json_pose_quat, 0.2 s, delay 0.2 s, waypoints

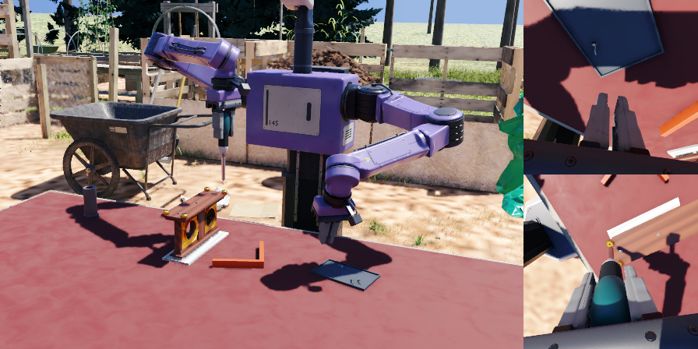R 414 -81 306, 0 0 -100, 98 -18 0, 35. L 452 251 75, -25 -23 -94, 67 -75 0, 11. Base. Camera 1642 650 593, -86 -43 -27, -45 89 2
{"right": {"position": [0.414, -0.081, 0.306], "rotation": [0.001, -0.768, -0.640, -0.001], "gripper": 0.035}, "left": {"position": [0.452, 0.251, 0.075], "rotation": [0.064, 0.920, 0.351, -0.162], "gripper": 0.011}, "base": [0.000, 0.000, 0.000]}

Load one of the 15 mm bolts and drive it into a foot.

{"right": {"position": [0.414, -0.080, 0.308], "rotation": [0.000, -0.768, -0.640, -0.001], "gripper": 0.025}, "left": {"position": [0.448, 0.284, 0.067], "rotation": [0.093, 0.875, 0.438, -0.185]}}
